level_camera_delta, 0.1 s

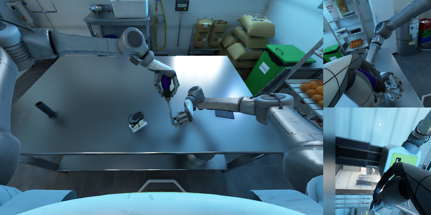R 53 526 305, -88 29 -39, 25 -41 -88, 0, tips 19 45 122, 21 56 123, 7 48 68, -11 46 60. L 22 375 366, 8 94 -34, -99 3 -15, 20, tips 16 -34 132, 28 -71 134, 7 -69 133, -12 -46 60. Base. Head 0 52. Camera 650, 0 79 61, 100 0 0

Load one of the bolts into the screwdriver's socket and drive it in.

R500500500t504507497i501493496m500500500r500500500 L501508497499494502486t492472488i497514495m499511495r500500500 B500500500
